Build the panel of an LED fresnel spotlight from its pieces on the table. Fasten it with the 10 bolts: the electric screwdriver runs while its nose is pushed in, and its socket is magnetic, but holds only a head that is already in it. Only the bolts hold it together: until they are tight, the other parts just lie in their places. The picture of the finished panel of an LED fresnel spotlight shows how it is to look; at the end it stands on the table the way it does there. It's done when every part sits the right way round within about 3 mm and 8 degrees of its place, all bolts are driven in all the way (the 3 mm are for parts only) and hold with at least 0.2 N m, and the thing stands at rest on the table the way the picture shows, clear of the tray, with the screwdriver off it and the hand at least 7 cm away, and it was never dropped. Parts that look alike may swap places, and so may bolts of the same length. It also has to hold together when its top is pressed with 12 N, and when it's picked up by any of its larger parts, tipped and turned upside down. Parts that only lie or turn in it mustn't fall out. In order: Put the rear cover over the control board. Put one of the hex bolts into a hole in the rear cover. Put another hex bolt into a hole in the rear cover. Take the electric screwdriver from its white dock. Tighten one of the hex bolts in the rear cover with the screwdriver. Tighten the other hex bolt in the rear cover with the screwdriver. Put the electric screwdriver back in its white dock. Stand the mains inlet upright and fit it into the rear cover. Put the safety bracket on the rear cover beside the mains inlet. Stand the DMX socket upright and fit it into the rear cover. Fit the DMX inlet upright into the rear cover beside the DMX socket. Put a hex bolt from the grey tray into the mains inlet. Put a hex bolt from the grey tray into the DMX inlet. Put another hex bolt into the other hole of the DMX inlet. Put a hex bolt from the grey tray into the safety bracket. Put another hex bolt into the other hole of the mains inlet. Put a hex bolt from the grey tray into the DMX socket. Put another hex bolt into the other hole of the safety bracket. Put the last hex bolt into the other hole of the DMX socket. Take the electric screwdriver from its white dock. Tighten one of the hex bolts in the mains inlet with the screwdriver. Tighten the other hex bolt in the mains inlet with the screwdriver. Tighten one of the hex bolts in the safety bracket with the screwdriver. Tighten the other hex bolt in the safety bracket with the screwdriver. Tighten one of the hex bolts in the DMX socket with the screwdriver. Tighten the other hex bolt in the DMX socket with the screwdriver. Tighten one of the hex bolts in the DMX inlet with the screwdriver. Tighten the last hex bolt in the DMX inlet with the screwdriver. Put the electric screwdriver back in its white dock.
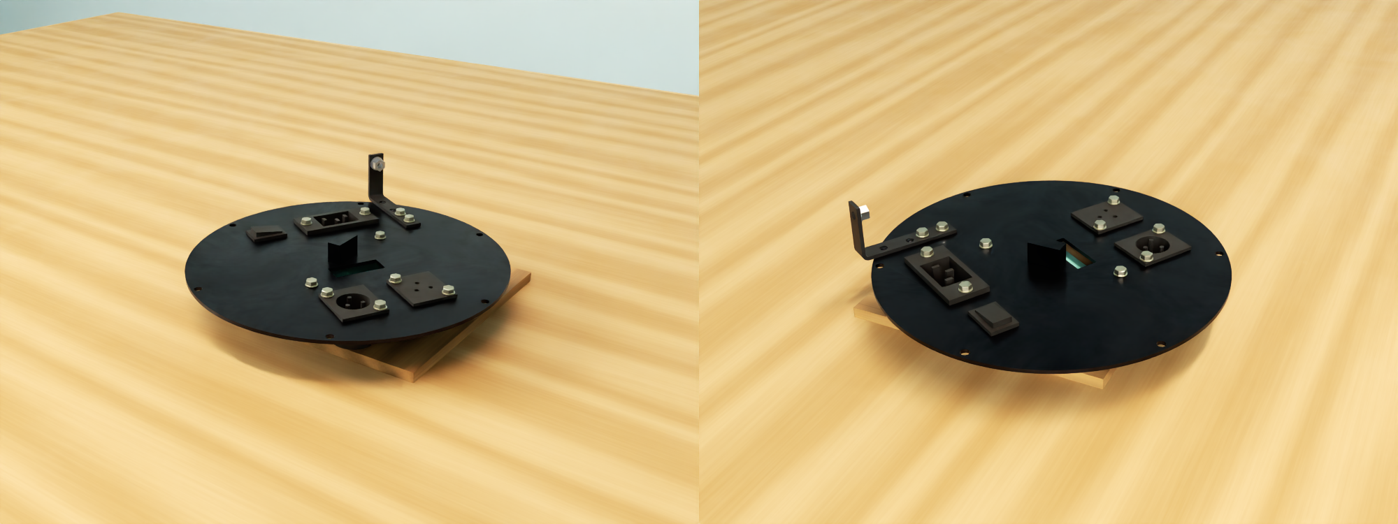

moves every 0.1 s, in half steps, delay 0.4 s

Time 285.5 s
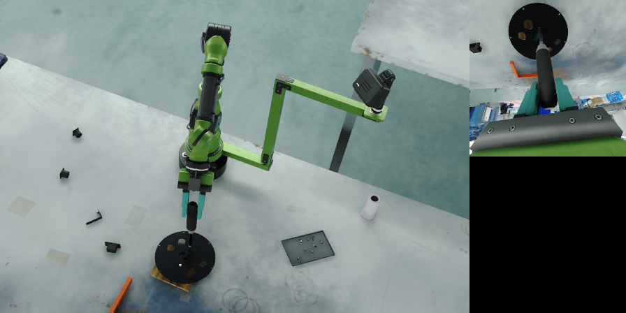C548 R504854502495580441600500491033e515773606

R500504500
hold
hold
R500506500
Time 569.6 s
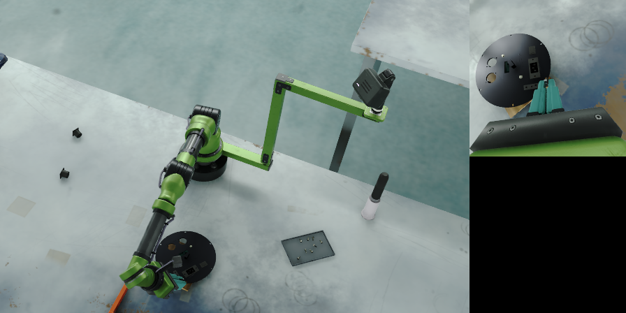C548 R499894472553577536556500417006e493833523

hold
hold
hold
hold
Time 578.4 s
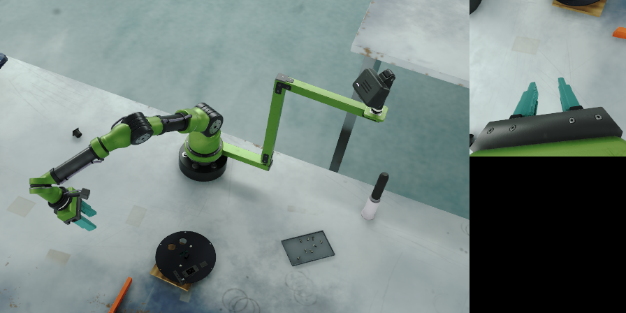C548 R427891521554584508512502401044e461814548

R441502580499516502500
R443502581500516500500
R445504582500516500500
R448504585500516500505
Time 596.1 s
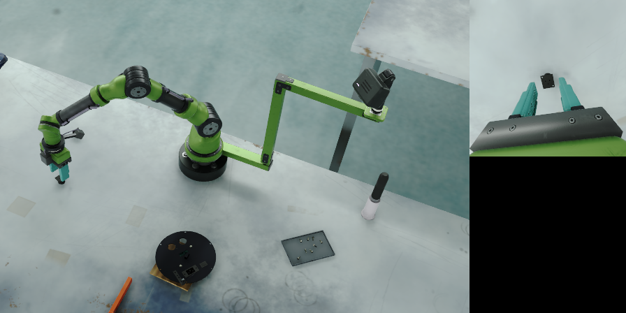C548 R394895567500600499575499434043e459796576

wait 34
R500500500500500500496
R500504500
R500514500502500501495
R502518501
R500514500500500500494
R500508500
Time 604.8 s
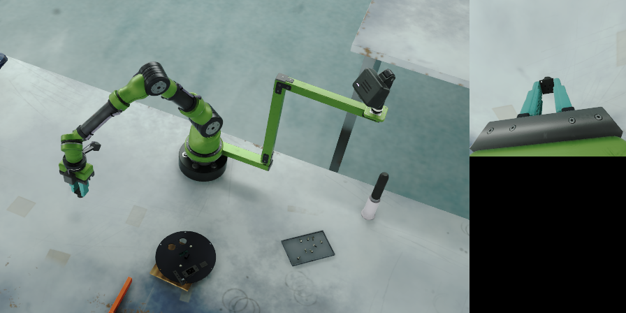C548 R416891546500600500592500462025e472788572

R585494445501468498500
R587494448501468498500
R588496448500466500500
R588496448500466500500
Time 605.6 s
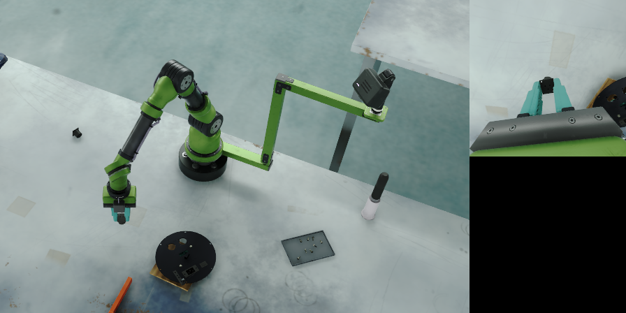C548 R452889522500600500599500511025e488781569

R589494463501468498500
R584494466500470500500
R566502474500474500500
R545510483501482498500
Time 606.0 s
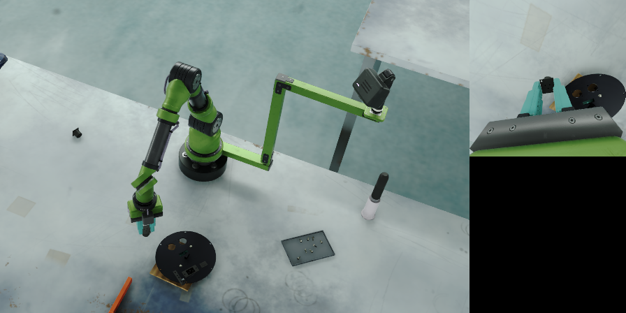C548 R472888512500600500593500536025e494780567

R524518492501492498500
R510522497
R502518501
R500508500498500499500
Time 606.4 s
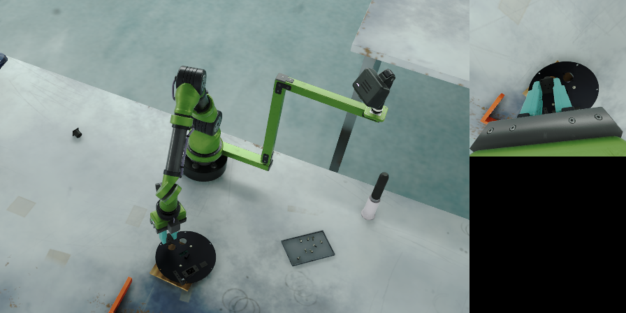C548 R487887506500600500585500553025e498781565

hold
hold
hold
hold
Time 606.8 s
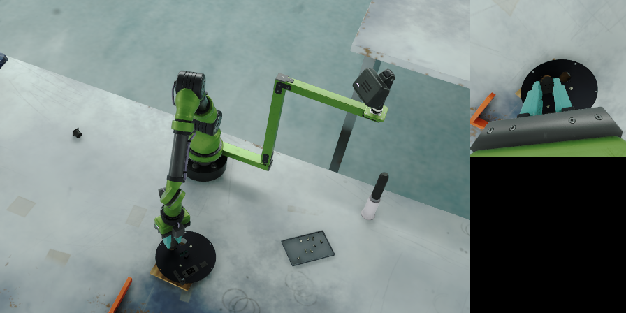C548 R490891505500600501583499556025e498782562

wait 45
R500500500502498501500
R497502501505498504500
R497502501507498505500
R498500499505498504500
hold
hold
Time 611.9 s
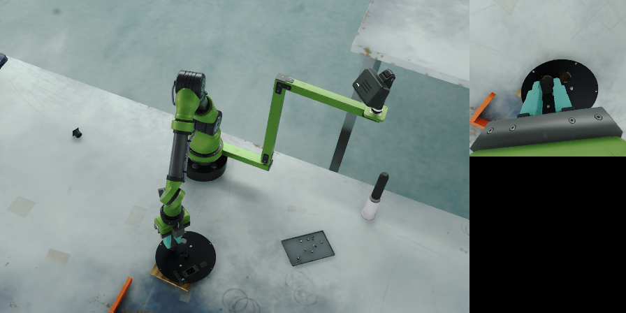C548 R490891505501600500583500556025e498782562

hold
hold
hold
hold
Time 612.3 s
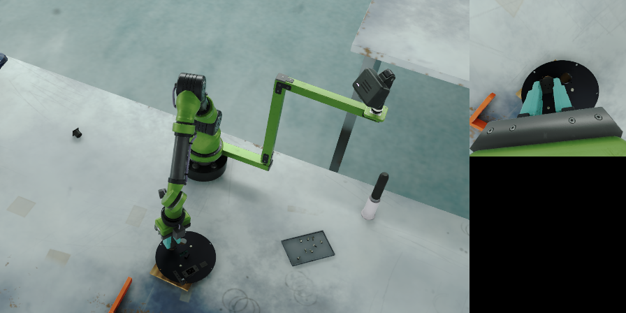C548 R490892505498600504582500557025e498783561

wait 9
R500500500499500497500
R500500500498500495500
hold
hold
hold
hold
hold
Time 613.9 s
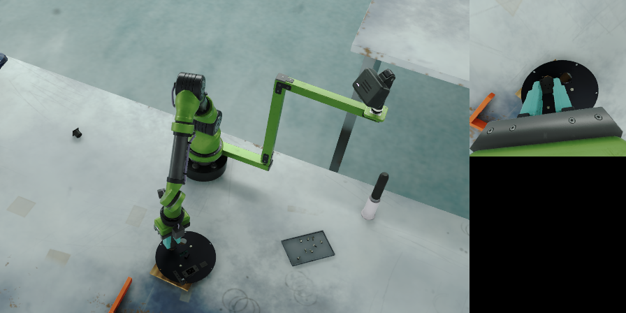C548 R490892505500600503582499557025e498783561

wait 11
R500502500
R500504500
R500504500
R500504500
hold
R502504501
hold
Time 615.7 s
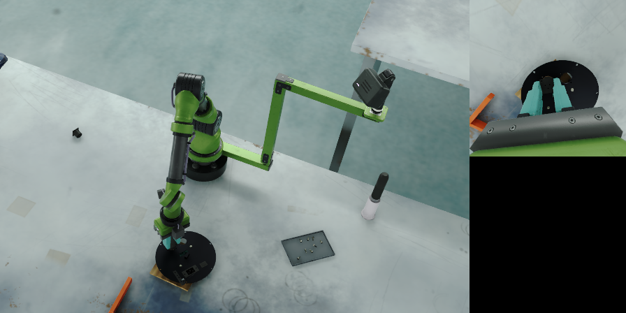C548 R490892505500600502582499558025e497783561

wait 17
R499504502
hold
hold
hold
hold
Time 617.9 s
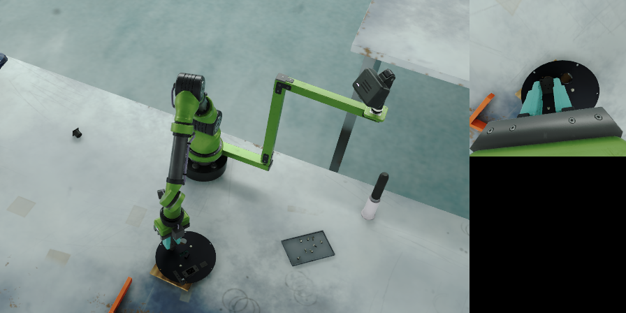C548 R490892505500600502582499557025e497783561

R503502499
hold
R504498500
hold
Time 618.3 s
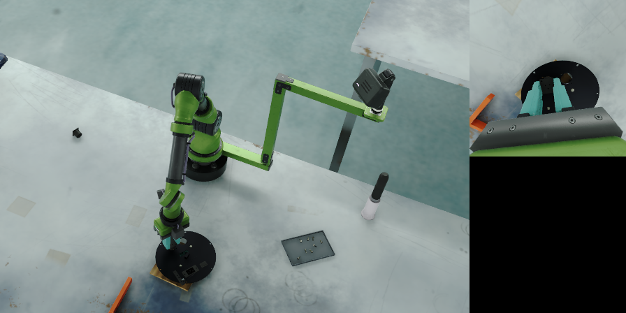C548 R489892505500600502582499557025e497783561

R501500498
R498500499
hold
R496500499
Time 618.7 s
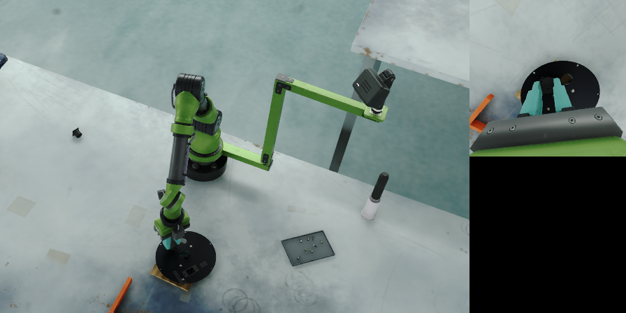C548 R490893505499600503582499557025e497783560

hold
hold
R500500500
R499502502
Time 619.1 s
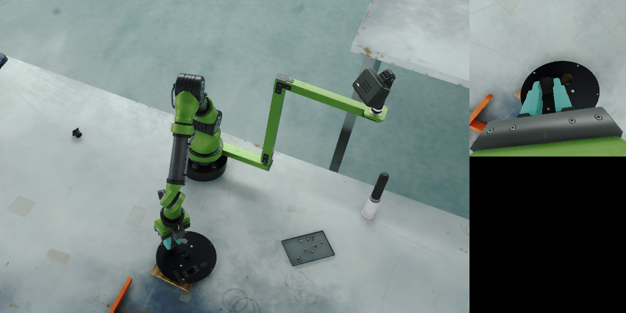C548 R490893505500600503582498557025e497783560

hold
R497500501
hold
R500500500
hold
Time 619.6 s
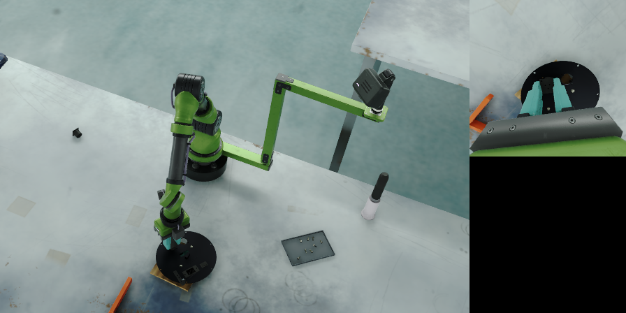C548 R490893505500600502582499558025e497783560

hold
hold
R500502500
hold
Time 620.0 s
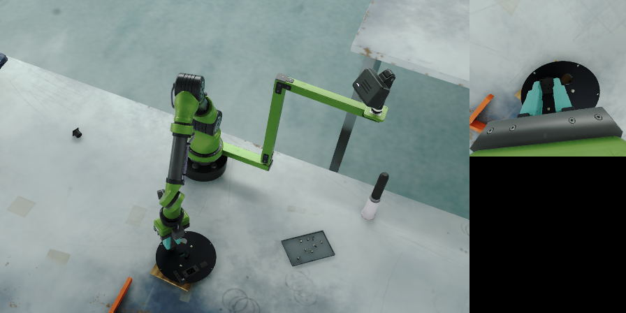C548 R490893505500600502582498557025e497783560

hold
hold
hold
hold
hold
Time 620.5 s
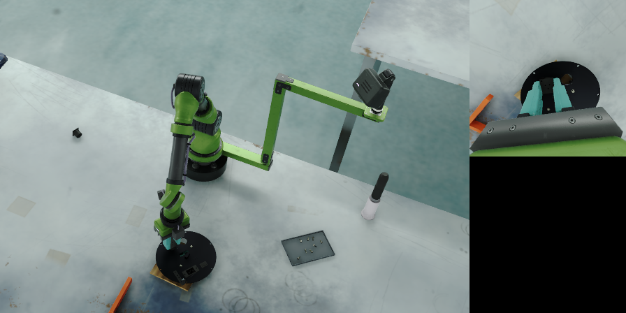C548 R490893505500600503582499557025e497783560

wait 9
R500502500
R500504500
R500506500
R500510500501500503500
R500512500
R498514499
R498514499
R498514499
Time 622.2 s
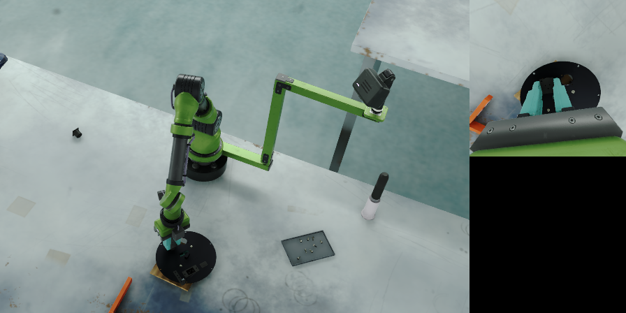C548 R490894505500600503582499557025e497783560

R498512499499500502500
hold
hold
hold
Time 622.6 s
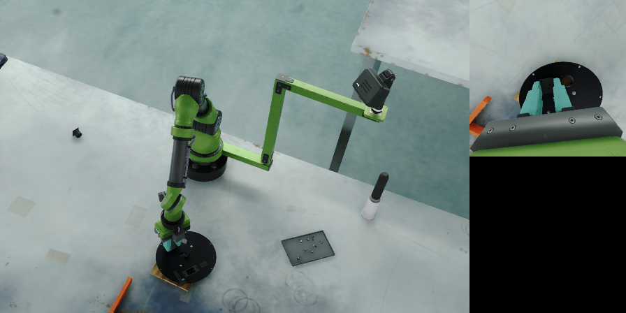C548 R490895505499600503582499557025e497784559

hold
hold
hold
hold
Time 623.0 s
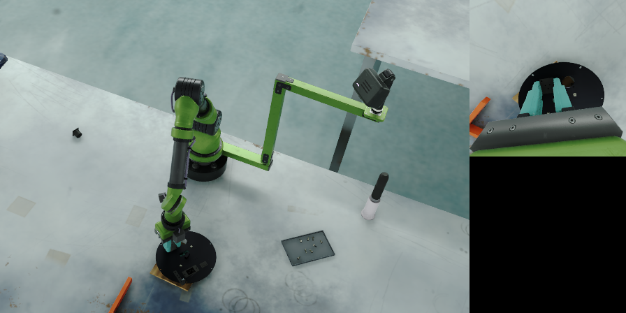C548 R490896505498600503582499557025e497784558

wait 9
R498502499500500500515
R498502499500500500506
hold
hold
hold
hold
hold
hold
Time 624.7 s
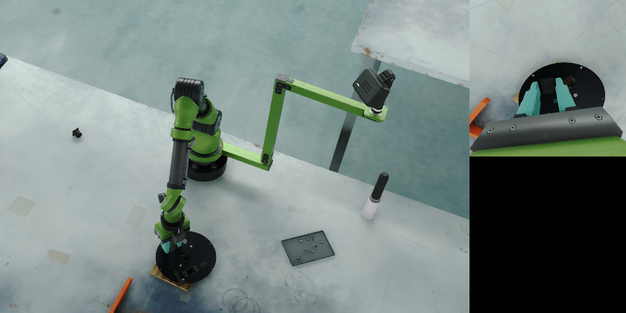C548 R490897505499600503582499557031e497785558

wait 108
R499492502500502500500
R495480502500504500500
R476478508498514499504
R446488518497532497500
R420496529496548494503
R409498536494556493500
R406500539494558493500
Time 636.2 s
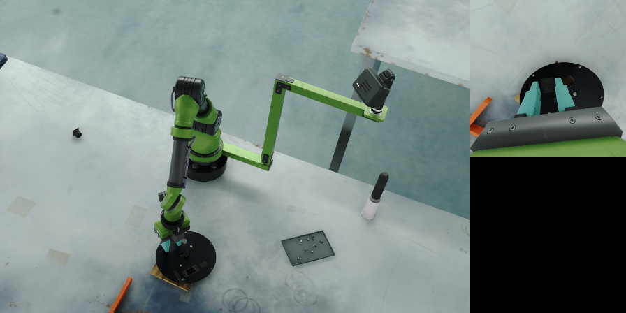C548 R489896505499600503582499557031e497784559

R404500543497558492500
R407498548497556490500
R410498551497556490500
R413500554499554491503
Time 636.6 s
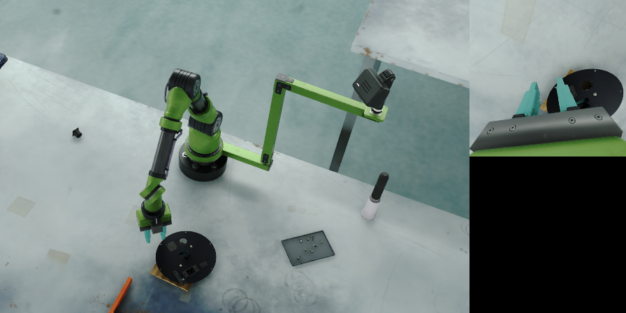C548 R477893509502600500594498533035e493782564

R418500558499554491500
R421498562499554491504
R423498567500552489500
R426500570502552490500
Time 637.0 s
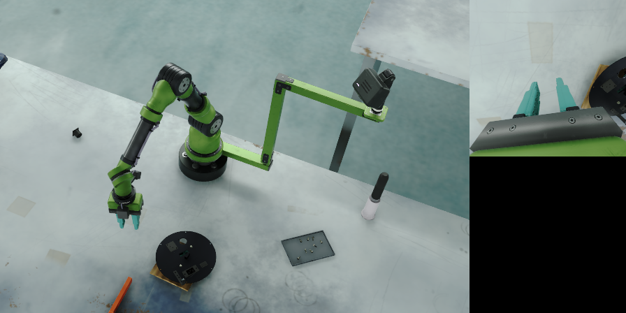C548 R456893519508600495599492491034e485783568

R427500573502552488500
R430498576502550488500
R433500579502550488500
R436500583503550486503
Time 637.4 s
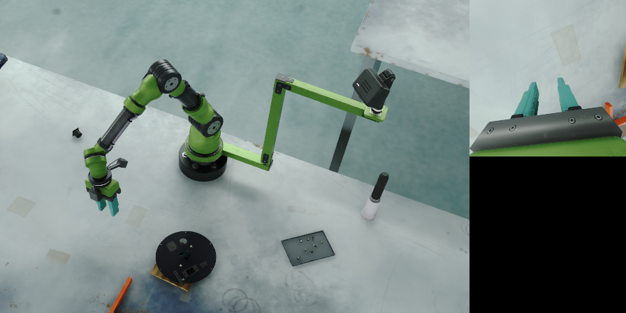C548 R437893534513599490584484448038e478784572

R440500584503550486500
R446500586505548487504
R449500588506548485500
R452498591506548485500
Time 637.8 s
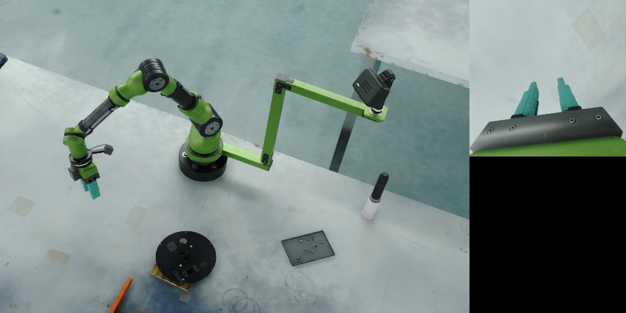C548 R421892550517597486557478421038e470787575

R455498594506548485500
R459498596506548483500e457536522
R465500598506546483500e456544513
R469500597508546484505e456550509
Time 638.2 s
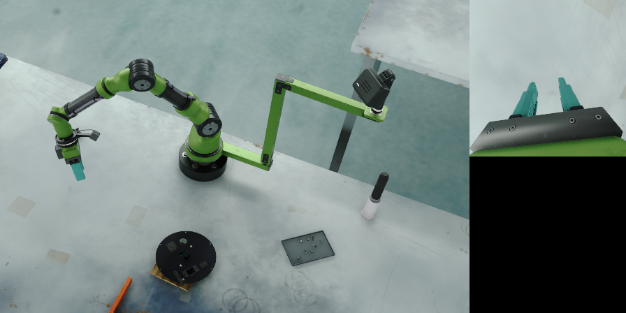C548 R409892569522596482522477405042e461793580

R470498600508546484500e455558511
R474498601509546482500e452566518
R480500604509546482500e454572530
R485502595509542482505e459572536
